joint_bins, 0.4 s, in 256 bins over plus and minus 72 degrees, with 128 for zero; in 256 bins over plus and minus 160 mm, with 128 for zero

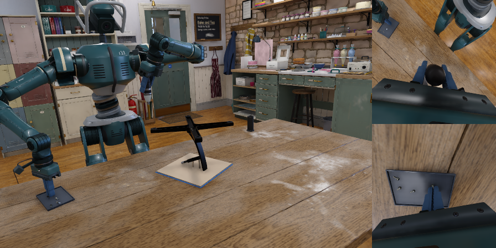R joints 45 64 -79 94 -113 62 93, 389 -371 15, 0 0 -100, -86 -51 0, 2. L joints 93 30 -80 94 -60 96 102, 395 63 369, -37 -24 -90, -55 84 0, 34. Torso joints 462. Base. Camera 1445 -339 515, -84 47 -27, 50 86 -6

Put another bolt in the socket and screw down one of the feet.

128 134 130 137 128 124 123 0 128 128 128 129 128 125 134 0 128 128 128 128
